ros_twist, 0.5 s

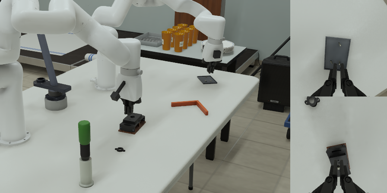R 407 -44 99, -3 0 -100, -100 9 3, 5. L 487 684 75, -10 9 -99, 71 71 0, 8. Camera 1199 -1410 786, -43 82 -37, 88 47 2

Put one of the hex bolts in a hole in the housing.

right_twist: {linear: {x: 0.000, y: -0.001, z: -0.028}, angular: {x: 0.00, y: 0.00, z: 0.00}}
right_gripper: {position: 0.000}
left_twist: {linear: {x: 0.000, y: 0.000, z: 0.000}, angular: {x: 0.00, y: 0.00, z: 0.00}}
left_gripper: {position: 0.009}
